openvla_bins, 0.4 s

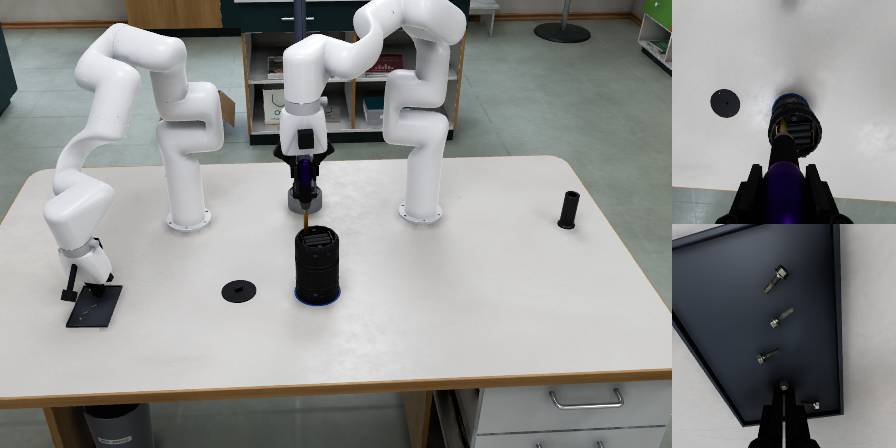R -578 151 1729, 5 68 73, -98 -12 17, 2. L -70 -121 1604, 0 83 56, 99 -9 12, 35. Camera 1119, 0 -83 -56

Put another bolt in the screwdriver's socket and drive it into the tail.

128 128 128 128 128 128 0 128 128 129 128 128 128 0
